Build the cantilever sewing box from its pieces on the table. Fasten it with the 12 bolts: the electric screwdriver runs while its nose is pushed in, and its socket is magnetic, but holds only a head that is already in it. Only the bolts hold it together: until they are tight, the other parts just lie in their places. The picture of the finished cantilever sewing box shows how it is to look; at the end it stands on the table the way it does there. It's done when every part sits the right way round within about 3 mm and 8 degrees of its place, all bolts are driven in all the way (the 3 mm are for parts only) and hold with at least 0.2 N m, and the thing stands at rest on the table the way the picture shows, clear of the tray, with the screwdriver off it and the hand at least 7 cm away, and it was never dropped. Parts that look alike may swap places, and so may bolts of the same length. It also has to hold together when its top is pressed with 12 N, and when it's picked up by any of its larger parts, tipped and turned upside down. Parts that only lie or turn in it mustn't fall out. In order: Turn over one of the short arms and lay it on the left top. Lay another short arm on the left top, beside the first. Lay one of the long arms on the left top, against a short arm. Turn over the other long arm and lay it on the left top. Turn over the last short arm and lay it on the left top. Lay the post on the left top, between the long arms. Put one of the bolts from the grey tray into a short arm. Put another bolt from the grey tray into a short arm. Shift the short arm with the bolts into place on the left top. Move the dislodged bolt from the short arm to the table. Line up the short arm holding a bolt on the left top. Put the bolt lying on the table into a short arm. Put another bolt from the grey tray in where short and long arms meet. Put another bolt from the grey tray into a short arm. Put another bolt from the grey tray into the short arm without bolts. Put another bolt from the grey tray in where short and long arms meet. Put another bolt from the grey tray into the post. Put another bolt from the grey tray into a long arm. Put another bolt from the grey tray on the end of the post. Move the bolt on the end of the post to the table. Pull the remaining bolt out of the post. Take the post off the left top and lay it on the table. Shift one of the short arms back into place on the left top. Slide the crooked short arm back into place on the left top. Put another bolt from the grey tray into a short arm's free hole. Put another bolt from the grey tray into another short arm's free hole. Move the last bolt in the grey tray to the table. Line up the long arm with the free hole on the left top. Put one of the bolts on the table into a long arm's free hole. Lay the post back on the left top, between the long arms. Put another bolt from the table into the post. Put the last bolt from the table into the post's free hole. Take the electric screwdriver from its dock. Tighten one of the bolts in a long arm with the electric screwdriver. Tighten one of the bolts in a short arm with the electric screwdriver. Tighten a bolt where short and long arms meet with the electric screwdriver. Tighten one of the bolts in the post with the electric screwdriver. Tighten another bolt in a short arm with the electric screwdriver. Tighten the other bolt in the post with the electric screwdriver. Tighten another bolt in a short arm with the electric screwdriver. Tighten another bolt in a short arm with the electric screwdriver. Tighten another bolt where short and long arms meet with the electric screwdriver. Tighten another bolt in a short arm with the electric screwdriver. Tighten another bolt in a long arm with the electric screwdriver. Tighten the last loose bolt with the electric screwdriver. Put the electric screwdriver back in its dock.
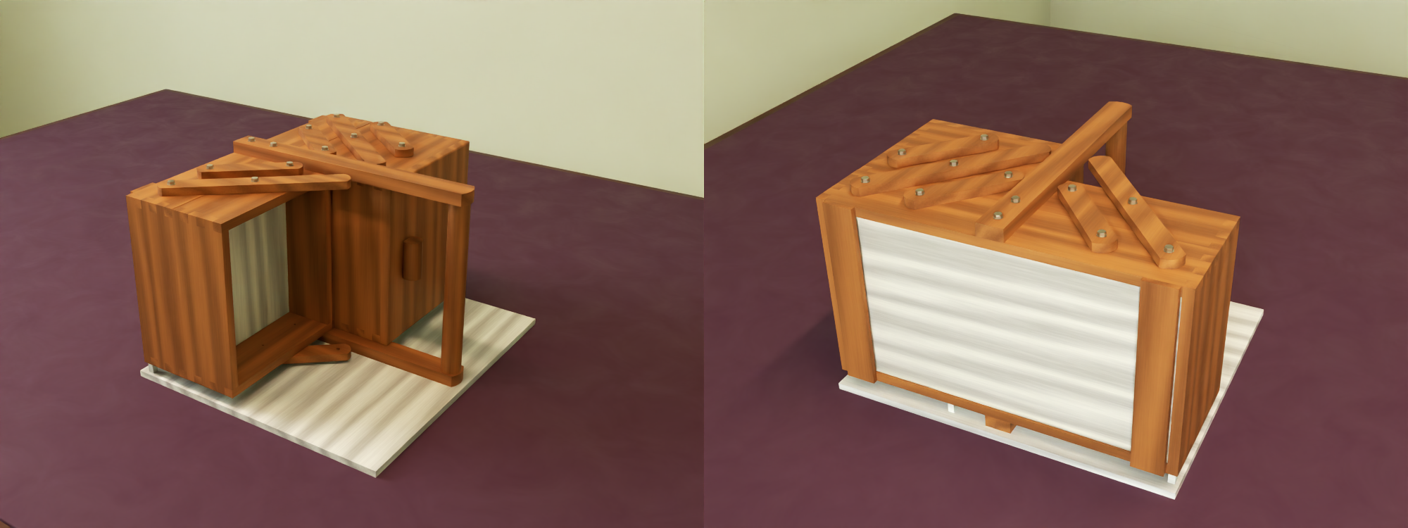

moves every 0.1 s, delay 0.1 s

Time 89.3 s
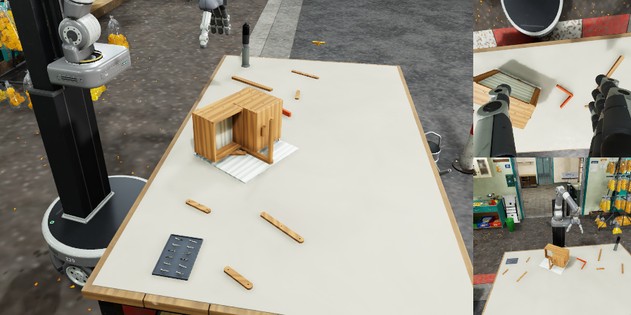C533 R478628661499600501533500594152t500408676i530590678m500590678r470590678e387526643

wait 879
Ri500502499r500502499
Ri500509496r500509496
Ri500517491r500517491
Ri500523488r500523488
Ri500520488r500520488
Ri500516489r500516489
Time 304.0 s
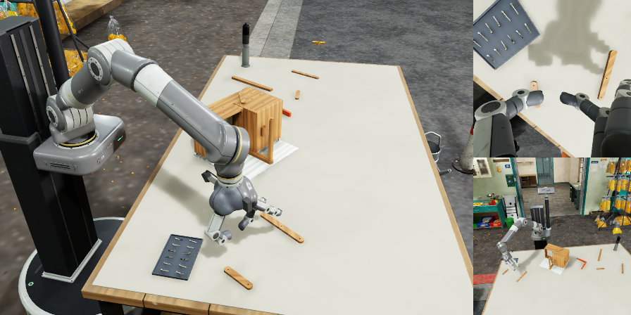C533 R500691449506599508575490565027t500473658i530622659m500524660r470622659e422598508

R503521466500495499500
R503516476500496499500
R502510485
R502504493499499499500
R501501497
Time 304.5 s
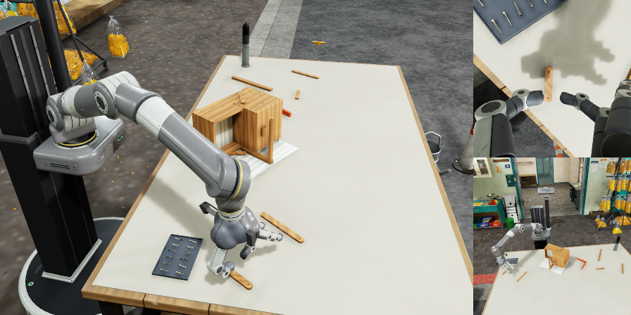C533 R501700435507599509570488571027t500473658i530622659m500524660r470622659e426615497

hold
R500500500
hold
hold
hold
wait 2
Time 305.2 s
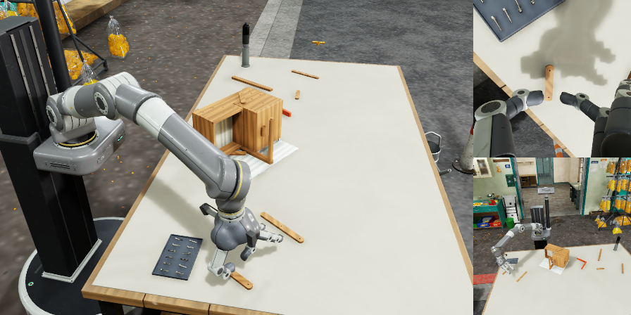C533 R502700435508599509569488571027t500473658i530622659m500524660r470622659e426616496

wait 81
R500502500
R500507500
R500512500500499500500
R500517500
R500518500
R500516499
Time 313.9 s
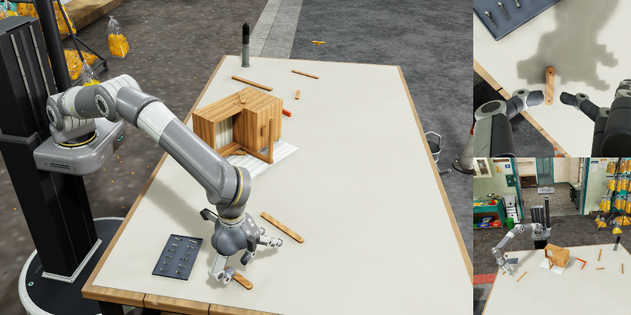C533 R502705435507599509569488572027t500473658i530622659m500524660r470622659e427617496

R500513500
R500509500
R500505500
R500502500
hold
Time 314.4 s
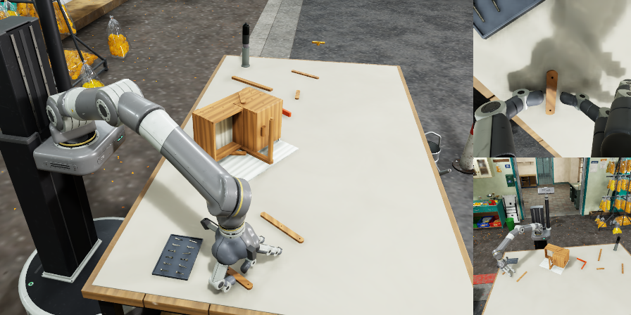C533 R502712435507599509569488572027t500473658i530622659m500524660r470622659e427620495

hold
Rt500505500i500502498m500495500r500502498
hold
Rm500495500
Rt500504500m500495500
R500500500m500495500
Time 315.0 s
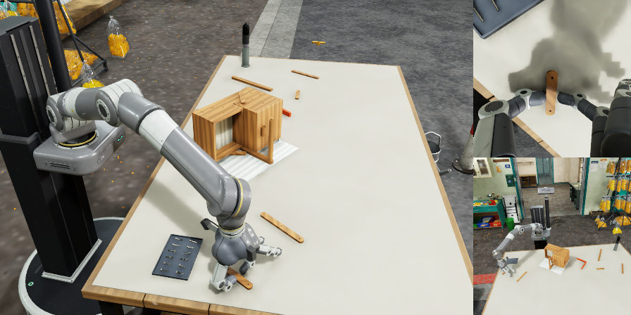C533 R502712435508599509569488572018t500478658i530621660m500519660r470621660e427620495

Rt500503500m500495500
Rt500504500m500495500
Rt500499500m500499500
Rt500500499i500501499m500497498r500501499
Ri500499501r500499501
Rt500502499i500498502m500496498r500498502
Ri500498502r500498502
Ri500498502r500498502
R500500500i500498502
R500498500
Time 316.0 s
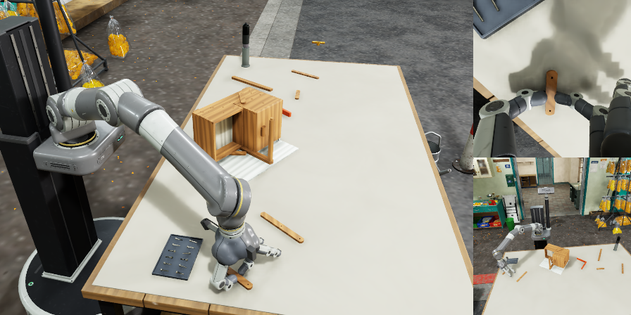C533 R502712435508599509569488572011t500480658i530618663m500514660r470618663e427620495

R500495500r500499500
R500491500
R500487500499499500500r500498501
R500484500497499501500i500501499r500494504
R500485500493498501500
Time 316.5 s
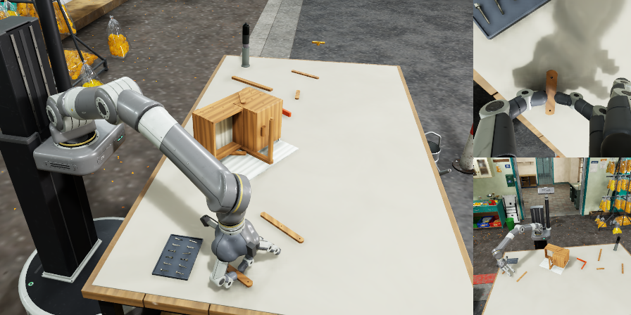C533 R502708434508599508568489572011t500480658i530616665m500514660r470616664e427618496

R500486500490497501500
R500487500487497502500
R500488499484497502500
R501489500483497502500t500502499m500497499
R500489499483497501500
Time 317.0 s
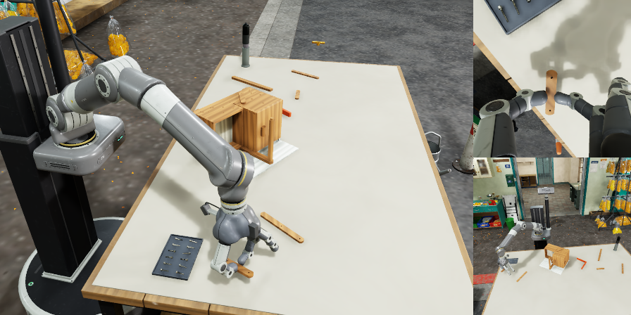C533 R502701434505599487565506576011t500480658i530613667m500514660r470610668e427606505

R500489499484497501500
R500489500484498501500
R500489499483499500500
R500490499483499500500
R500490499484500499500t500503499
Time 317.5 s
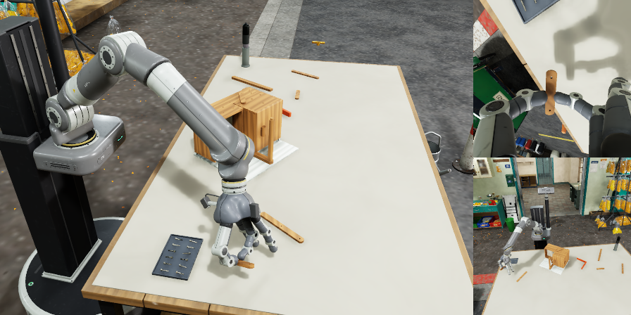C533 R502695432505590458561531573010t500480658i530613667m500513660r470610668e428595519

R500490499484500499500
R500490499484500499500
R500490499484501498500
R500490499484502497500
R500490499485502497500
